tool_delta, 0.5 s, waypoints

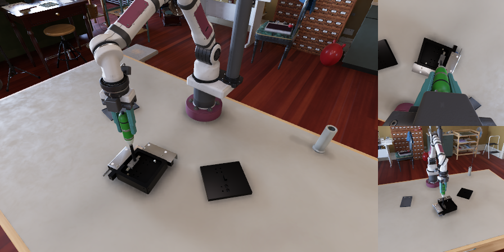R -181 453 469, 0 100 1, -98 0 20, 31. Camera 652, 1 68 73, 100 -1 0

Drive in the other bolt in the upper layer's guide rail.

R499501504499500500469
